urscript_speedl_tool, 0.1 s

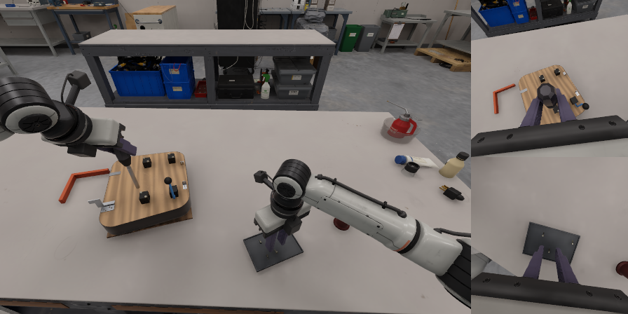R 111 556 280, 0 100 0, 88 0 47, 30. L -291 344 423, 2 80 60, 100 0 -4, 31. Base. Camera 598, 0 66 76, 100 0 0

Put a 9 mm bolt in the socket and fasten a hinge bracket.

speedl(in_tool([0.010, 0.005, 0.011, 0.00, 0.00, 0.00]), a=5) # right
rq_move(237) # right
speedl(in_tool([0.000, 0.000, 0.000, 0.00, 0.00, 0.00]), a=5) # left
rq_move(213) # left
set_base([0.000, 0.000, 0.00])
